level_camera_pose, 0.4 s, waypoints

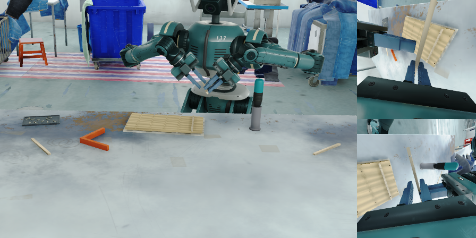R 106 519 1806, 71 71 4, 71 -71 4, 18. L 134 528 1763, -71 71 -3, 71 71 3, 9. Base. Camera 705, 1 35 94, 100 -3 0
R527630701571571504571429504018 L533632691429571497571571503009 B500500500

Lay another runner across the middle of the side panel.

R529632702571570503570429503018 L533632691429571497571571503000
